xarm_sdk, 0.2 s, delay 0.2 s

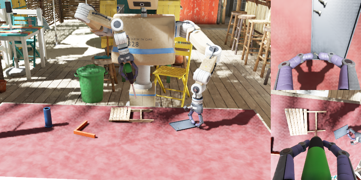R 348 -63 267, 3 24 -97, 1 97 24, 28, tips 0 -22 145, 0 23 146. L 426 319 8, 0 0 -100, -86 -51 0, 12, tips 0 14 130, 0 -14 130. Base. Camera 1936 49 828, -93 -5 -37, -5 100 0
right.set_servo_cartesian([347.7, -63.3, 266.9, 166.3, 1.4, 179.2])
right.set_gripper_position(189)
right.move_thumb(0.0, -22.0, 145.1)
right.move_index(0.0, 22.6, 146.1)
left.set_servo_cartesian([426.1, 319.0, 7.7, 180.0, 0.0, -59.5])
left.set_gripper_position(79)
left.move_thumb(0.0, 14.3, 129.8)
left.move_index(0.0, -14.0, 130.4)
base.move(0.0, 0.0, 0.0)

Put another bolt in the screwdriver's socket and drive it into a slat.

right.set_servo_cartesian([347.8, -63.5, 267.8, 166.3, 1.4, 179.2])
right.set_gripper_position(88)
right.move_thumb(0.0, 4.1, 133.5)
right.move_index(0.0, -16.3, 125.1)
left.set_servo_cartesian([424.1, 317.3, 3.9, 180.0, 0.0, -59.5])
left.set_gripper_position(82)
left.move_index(0.0, -14.1, 130.3)
base.move(0.0, 0.2, 0.0)
